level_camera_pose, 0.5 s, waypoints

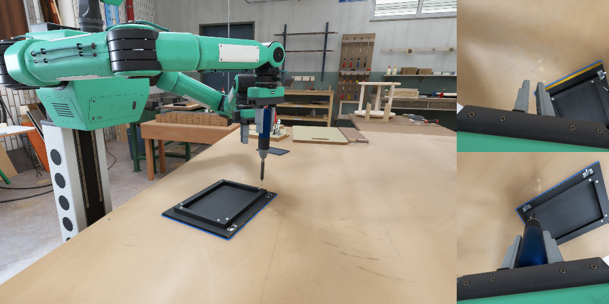R 110 157 813, 0 100 0, -78 0 -63, 34. L 62 243 1016, 0 100 0, 31 0 -95, 12. Base. Camera 391, 0 28 96, 100 0 0
R528539453500600500422500437034 L516561504500600500531500405012 B500500500

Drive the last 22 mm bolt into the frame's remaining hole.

R528544453500600500421500438000
